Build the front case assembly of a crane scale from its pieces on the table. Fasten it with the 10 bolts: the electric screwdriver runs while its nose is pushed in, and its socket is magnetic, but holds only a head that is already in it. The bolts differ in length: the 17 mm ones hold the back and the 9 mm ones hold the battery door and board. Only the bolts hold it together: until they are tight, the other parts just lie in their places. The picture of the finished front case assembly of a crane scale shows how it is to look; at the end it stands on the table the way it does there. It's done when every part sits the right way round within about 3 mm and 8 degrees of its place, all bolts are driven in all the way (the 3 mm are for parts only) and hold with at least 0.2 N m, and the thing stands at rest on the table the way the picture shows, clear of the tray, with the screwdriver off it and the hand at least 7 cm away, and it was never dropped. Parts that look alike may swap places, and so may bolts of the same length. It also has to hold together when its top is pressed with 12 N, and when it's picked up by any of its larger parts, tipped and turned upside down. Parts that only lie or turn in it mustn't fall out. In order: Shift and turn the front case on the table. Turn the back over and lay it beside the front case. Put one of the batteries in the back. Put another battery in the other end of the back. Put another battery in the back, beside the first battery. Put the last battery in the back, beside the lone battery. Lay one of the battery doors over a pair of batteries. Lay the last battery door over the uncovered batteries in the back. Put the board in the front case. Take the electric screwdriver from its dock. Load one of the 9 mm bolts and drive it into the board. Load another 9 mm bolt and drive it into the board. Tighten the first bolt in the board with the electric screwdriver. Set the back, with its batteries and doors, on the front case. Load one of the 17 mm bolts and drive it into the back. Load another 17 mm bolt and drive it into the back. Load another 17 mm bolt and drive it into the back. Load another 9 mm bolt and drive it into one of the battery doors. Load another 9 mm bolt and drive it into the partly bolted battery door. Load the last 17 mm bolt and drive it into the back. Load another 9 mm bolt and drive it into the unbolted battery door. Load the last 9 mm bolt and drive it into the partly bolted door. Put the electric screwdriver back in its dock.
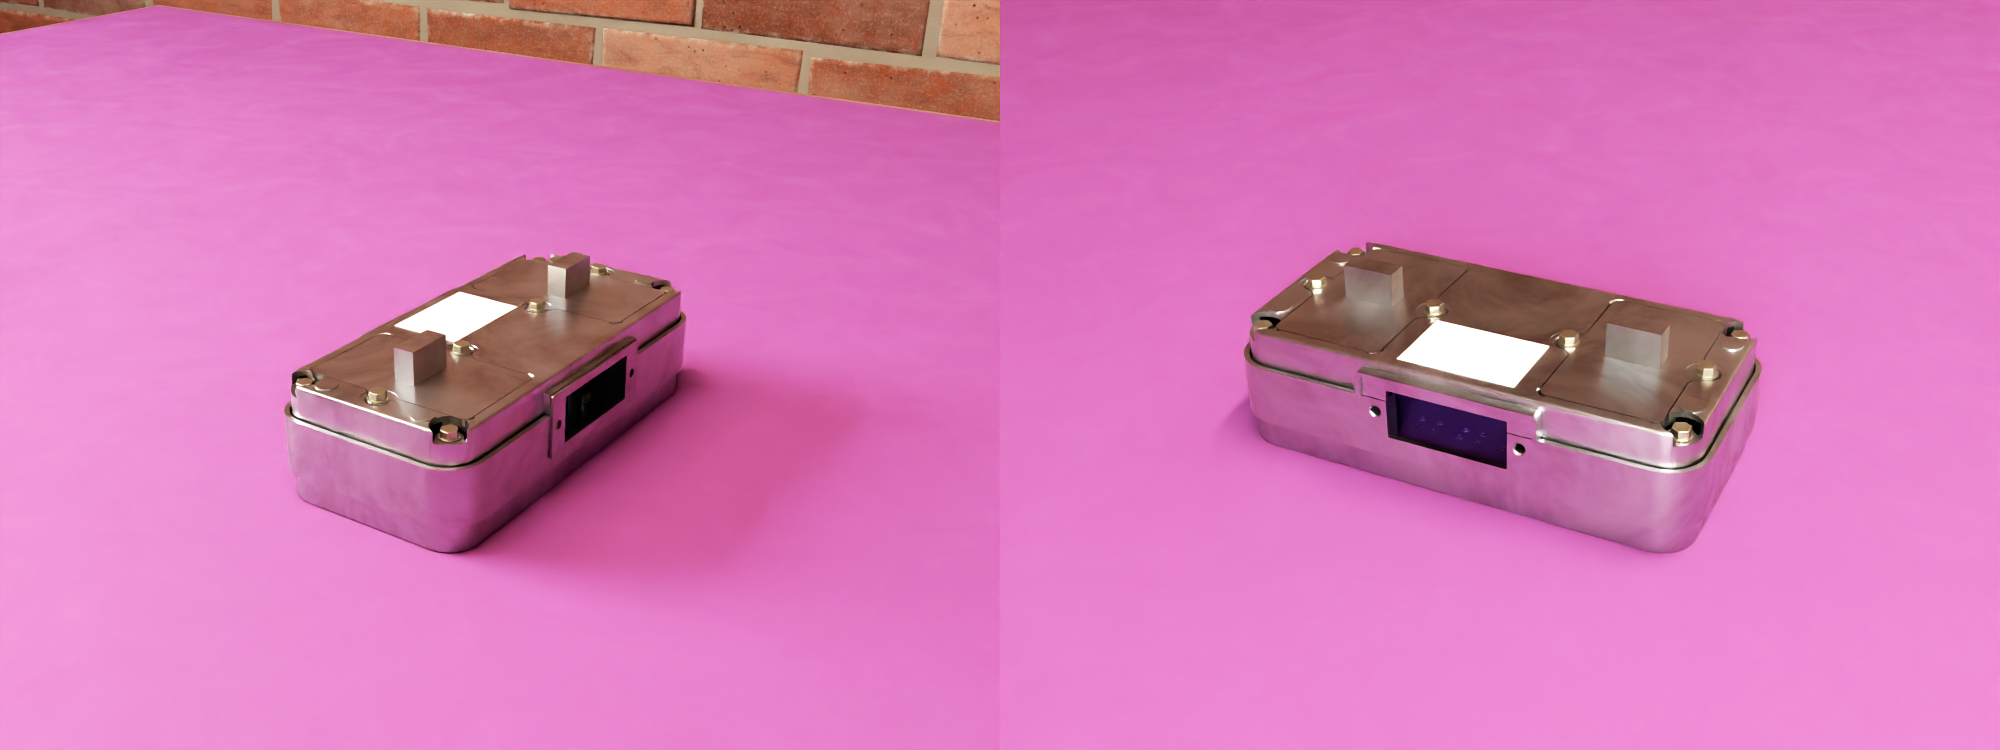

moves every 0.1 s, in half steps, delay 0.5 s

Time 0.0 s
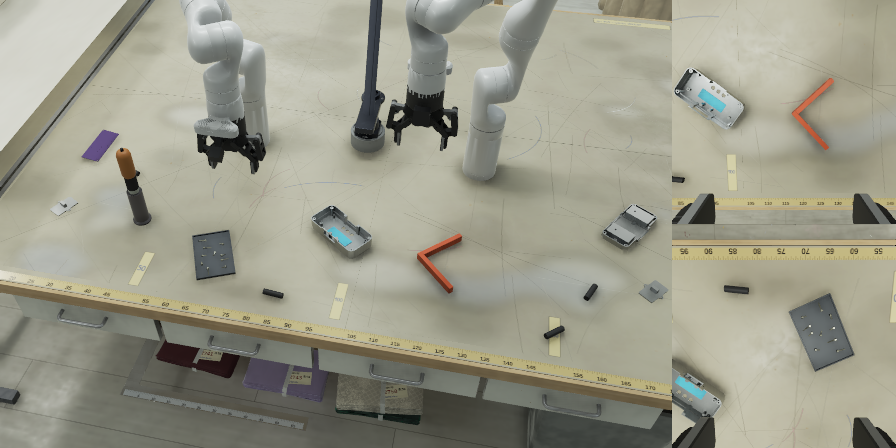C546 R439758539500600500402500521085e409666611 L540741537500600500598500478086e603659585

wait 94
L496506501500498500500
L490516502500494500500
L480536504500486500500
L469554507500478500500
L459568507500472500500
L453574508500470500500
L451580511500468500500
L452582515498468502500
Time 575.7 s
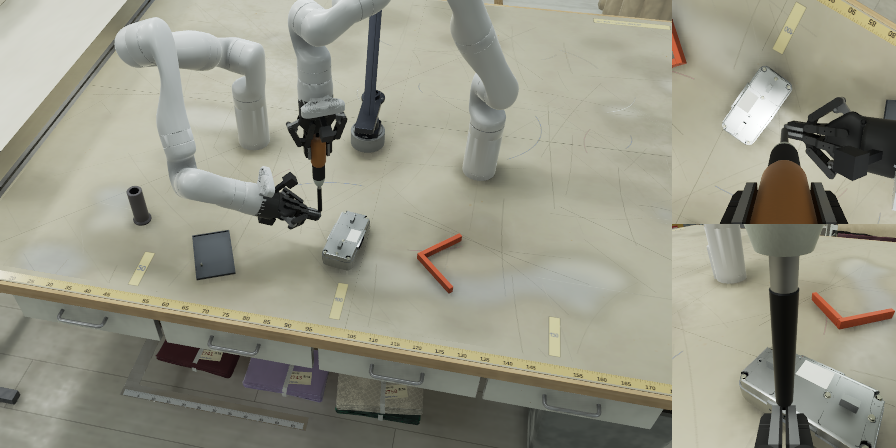C546 R482805550584551519522500403002e395700575 L486755550501600499404500473036e552667593

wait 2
L500500500500498500500
L500502500500478500500
L500502500500456500500
L500502500500446500500
L500500500500442500500
L500500500500442500500e485504516
L500500502500446500500
L500500502500466500500
L500500500500486500500
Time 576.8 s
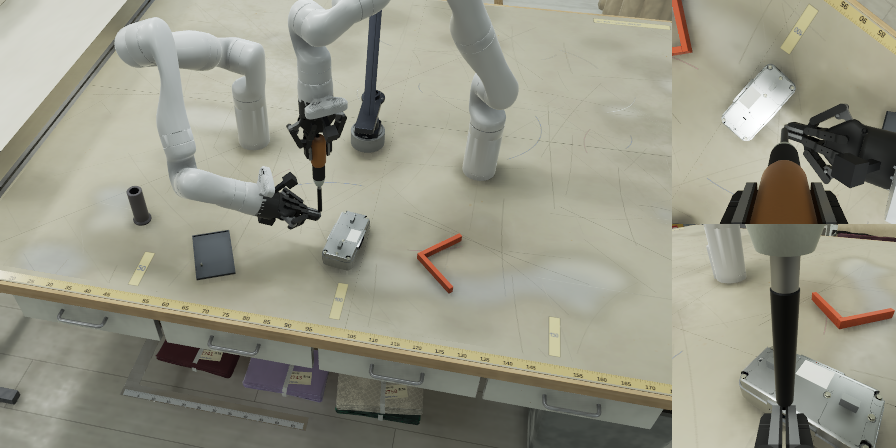C546 R482805550584551519522500403002e395700575 L486755550501600499409500458036e551667593

hold
hold
hold
hold
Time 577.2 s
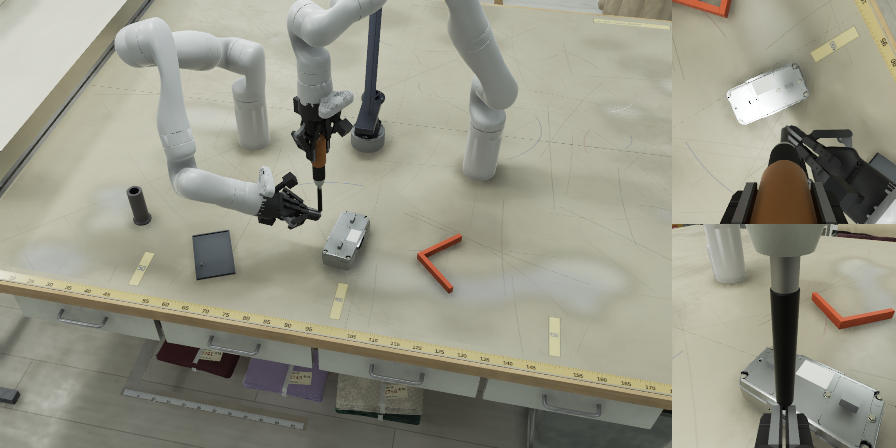C546 R482805550584551519522500403002e395700575 L486755551501600499435500424036e549668596

hold
hold
hold
hold
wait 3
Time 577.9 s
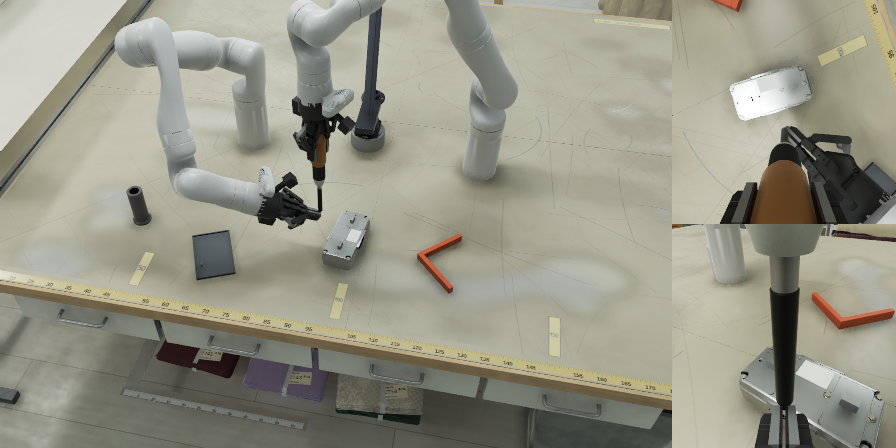C546 R482805550584551519522500403002e395700575 L486755551501600499439500420036e548668596

L500500500500496500500
L500500500500474500500
L500500500500454500500
L500500502500444500500
L500500502500442500500
L500500500500442500500
L500500500502448500500
L500500500502470500500
hold
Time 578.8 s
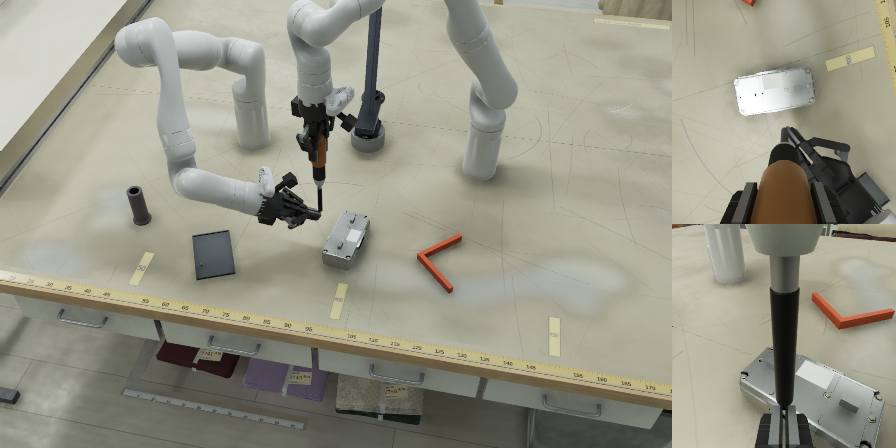C546 R482805550584551519522500403002e395700575 L486755551501600500454500411036e548668597

hold
L500500500500500500500
hold
hold
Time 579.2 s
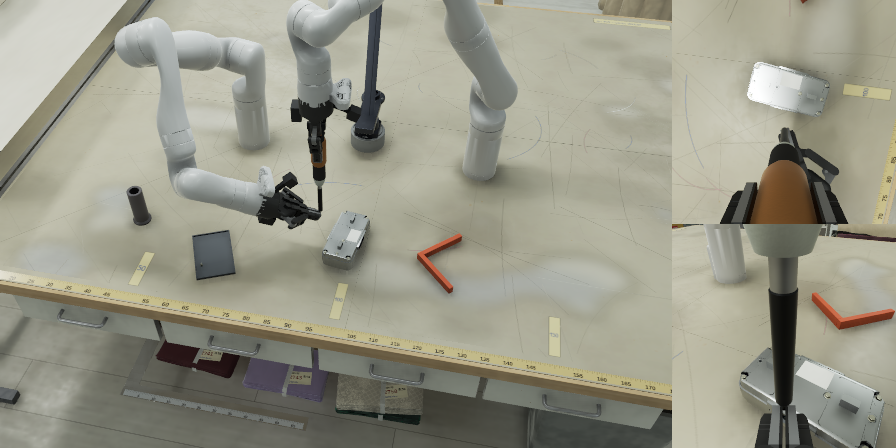C546 R482805550584551519522500403002e395700575 L486755551501600501498501400036e546668599

hold
hold
hold
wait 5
L500500500500508500500
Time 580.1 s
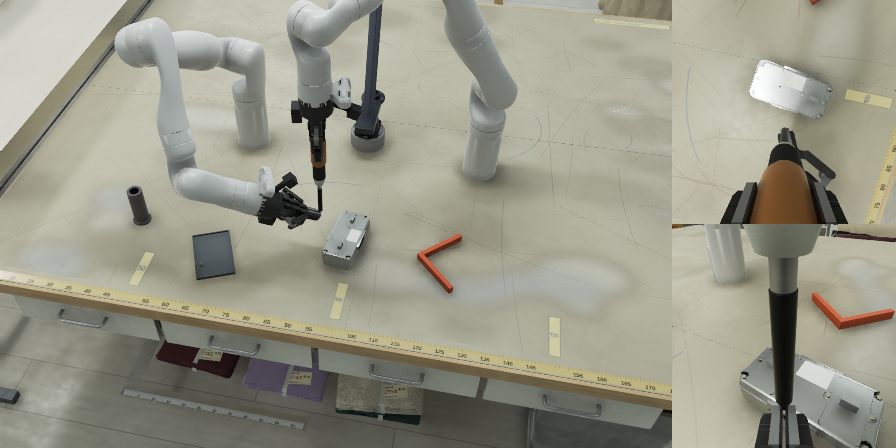C546 R482805550584551519522500403002e395700575 L486755551501600500499500400036e546668599

L500500500500530500500
L500500500500550500500
L500500500500558500500
L500500498500558500500
L500500498500556500500
L502500500500548500500
L502502500500526500500
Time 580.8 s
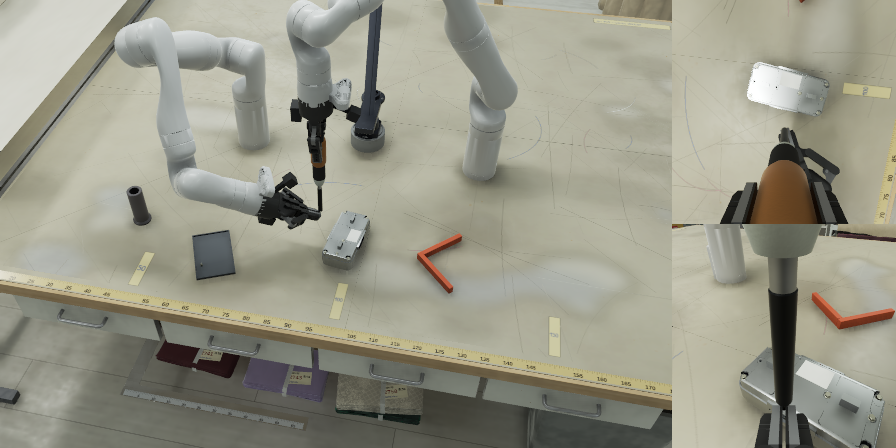C546 R482805550584551519522500403002e395700575 L486756551501600500484500401036e546668599

hold
hold
L500500500
hold
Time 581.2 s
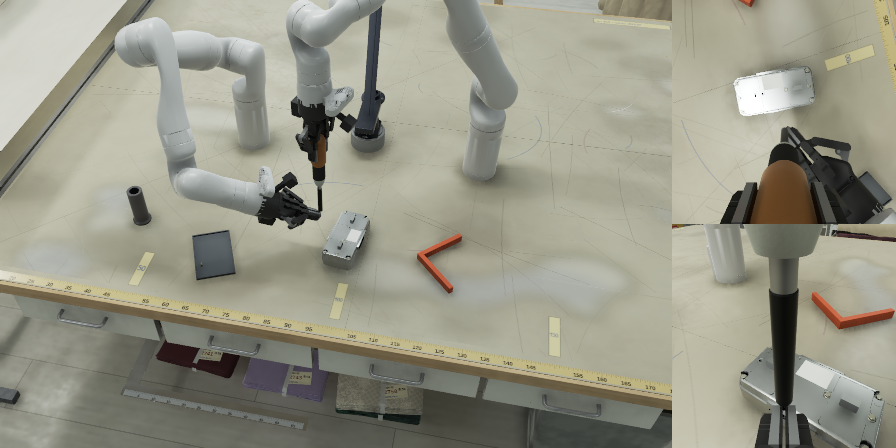C546 R482805550584551519522500403002e395700575 L486756551502600500445501417036e548668597

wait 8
L500500500500510500500
L500500500500532500500
L500500500500550500500
L500500500500556500500
L500500500500556500500
